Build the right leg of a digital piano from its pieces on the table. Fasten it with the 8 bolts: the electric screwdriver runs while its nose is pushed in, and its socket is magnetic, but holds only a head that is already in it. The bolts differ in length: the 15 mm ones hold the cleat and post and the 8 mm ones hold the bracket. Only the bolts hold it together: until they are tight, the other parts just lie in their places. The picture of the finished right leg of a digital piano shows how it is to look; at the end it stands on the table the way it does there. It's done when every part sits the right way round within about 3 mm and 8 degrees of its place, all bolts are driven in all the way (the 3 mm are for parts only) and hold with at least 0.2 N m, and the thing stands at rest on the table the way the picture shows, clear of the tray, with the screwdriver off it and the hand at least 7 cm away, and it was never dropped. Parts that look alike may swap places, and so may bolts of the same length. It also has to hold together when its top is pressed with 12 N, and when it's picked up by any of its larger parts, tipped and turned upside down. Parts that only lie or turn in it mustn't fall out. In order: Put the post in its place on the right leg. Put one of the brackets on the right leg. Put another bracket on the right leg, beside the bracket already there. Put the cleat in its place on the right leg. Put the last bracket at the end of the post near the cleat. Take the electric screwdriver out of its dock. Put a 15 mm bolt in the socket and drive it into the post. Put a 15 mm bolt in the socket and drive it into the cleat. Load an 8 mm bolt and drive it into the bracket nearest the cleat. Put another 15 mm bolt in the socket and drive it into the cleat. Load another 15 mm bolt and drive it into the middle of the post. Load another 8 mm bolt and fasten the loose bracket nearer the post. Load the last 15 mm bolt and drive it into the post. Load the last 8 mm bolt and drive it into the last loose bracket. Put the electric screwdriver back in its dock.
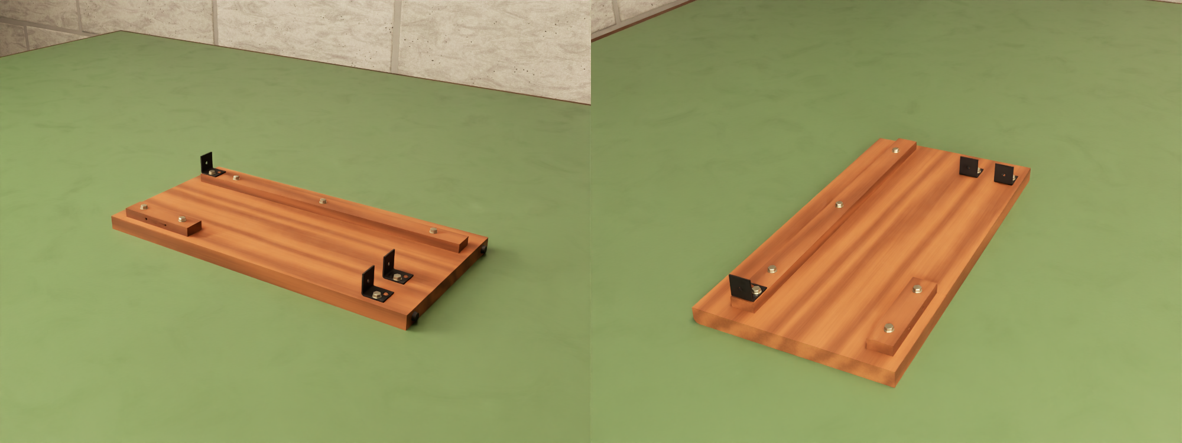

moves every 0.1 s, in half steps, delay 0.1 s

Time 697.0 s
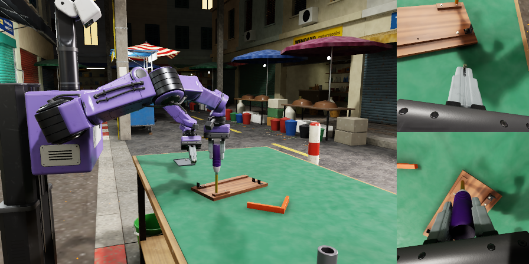C509 R519573536500600502402500519031e478503462 L496590592514571431402500480002e429494618

hold
hold
hold
hold
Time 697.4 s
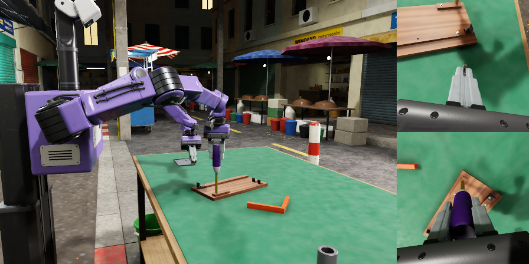C509 R519573536500600502402500519031e478503462 L496590592514571431402500480002e429494618

hold
R500508500
hold
hold
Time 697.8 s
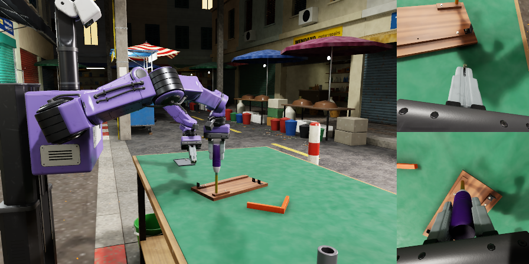C509 R519573536500600502402500519031e478503462 L496590592514571431402500480002e429494618

hold
hold
R502508500
hold
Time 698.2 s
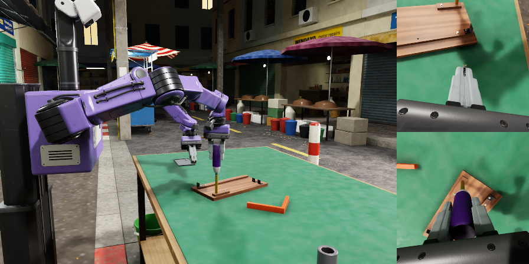C509 R519573536500600502402500519031e478503462 L496590592514571431402500480002e429494618

hold
hold
hold
hold
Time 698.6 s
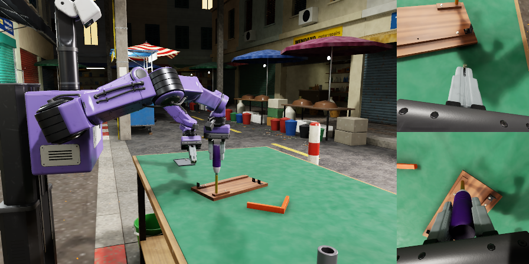C509 R519573536500600502402500519031e478504462 L496590592514571431402500480002e429494618

R500508500
hold
hold
hold
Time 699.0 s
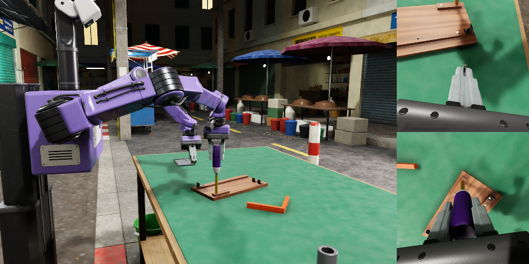C509 R519573536500600502402500518031e478504462 L496590592514571431402500480002e429494618

R500508500
hold
hold
hold
